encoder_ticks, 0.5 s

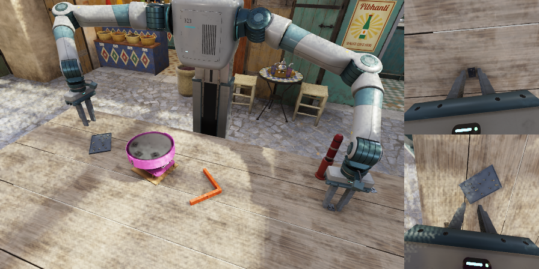R joints 95 75 -123 118 -102 64 -42, 446 -452 99, 0 1 -100, 100 -4 0, 36. L joints 41 74 -64 80 -99 66 9, 490 647 12, 0 -1 -100, 7 -100 1, 36. Torso joints 759. Base. Camera 1132 358 698, -76 -26 -59, -33 94 2
3132,2899,648,3388,886,2781,1566,36,2515,2886,1317,2954,924,2801,2148,36,759,0,0,2048

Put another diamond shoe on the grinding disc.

3093,3039,649,3288,902,2742,1283,36,2515,2883,1317,2950,928,2801,2144,36,759,0,0,2048
